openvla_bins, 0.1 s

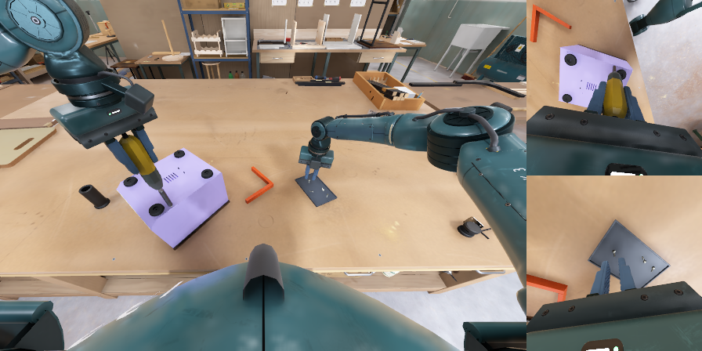R 184 2 685, -1 69 72, 97 19 -18, 17. L -236 -27 341, 0 70 72, -56 59 -58, 29. Base. Head 0 46. Camera 540, 0 -69 -72

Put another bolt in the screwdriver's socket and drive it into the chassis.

128 128 128 128 128 128 39 127 128 128 128 128 128 0 128 128 128 128 128
